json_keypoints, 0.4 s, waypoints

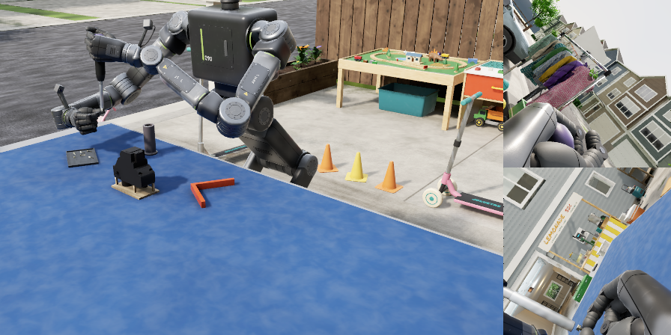R 477 -116 941, -56 80 20, 82 57 0, 0, tips 18 40 106, 19 52 108, 6 44 69, -10 41 62, -21 40 56. L 463 -171 1175, -8 -98 18, -99 6 -16, 0, tips 36 -64 103, 19 -35 71, 5 -34 70, -9 -30 66, -22 -31 61. Base. Camera 1397 1328 1423, -69 -62 -38, -66 75 0
{"right": {"points": [544.4, -212.6, 917.0, 468.9, -121.8, 940.6, 485.2, -110.4, 940.5], "thumb": [18.0, 39.7, 106.1], "index": [19.0, 52.3, 107.8], "middle": [6.5, 43.5, 68.9], "ring": [-10.2, 41.3, 61.8], "little": [-21.4, 39.7, 56.0]}, "left": {"points": [473.2, -53.0, 1153.7, 453.4, -170.1, 1173.5, 473.1, -171.2, 1176.6], "thumb": [36.4, -63.6, 102.7], "index": [19.4, -35.1, 70.9], "middle": [5.4, -33.8, 70.0], "ring": [-9.0, -30.2, 65.6], "little": [-21.9, -30.9, 60.6]}, "base": [0.0, 0.0, 0.000]}

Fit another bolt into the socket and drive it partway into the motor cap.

{"right": {"points": [544.2, -212.7, 917.1, 468.6, -122.0, 940.6, 485.0, -110.5, 940.6], "thumb": [18.5, 41.7, 105.1], "index": [19.0, 51.1, 106.7], "middle": [6.4, 43.7, 68.5], "ring": [-10.3, 41.3, 61.8], "little": [-21.1, 39.7, 56.1]}, "left": {"points": [478.2, -50.1, 1153.4, 443.1, -163.5, 1173.2, 462.4, -167.1, 1176.7], "thumb": [34.8, -65.6, 102.3], "index": [20.8, -46.0, 54.9], "middle": [5.3, -44.5, 60.4], "ring": [-10.5, -41.0, 53.2], "little": [-22.5, -40.9, 48.7]}, "base": [0.0, 0.1, 0.000]}
